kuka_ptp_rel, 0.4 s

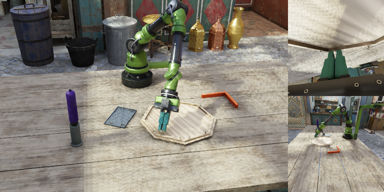R joints -48 43 -43 111 5 9 39, 504 33 804, 53 -29 -79, 47 88 0, 6. Camera 1481 -205 1527, -86 14 -50, 16 99 1

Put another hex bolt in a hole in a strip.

PTP_REL {A1 0.26, A2 0.57, A3 0.38, A4 -0.01, A5 0.36, A6 -0.62, A7 0.26}
GRIP(0.1)
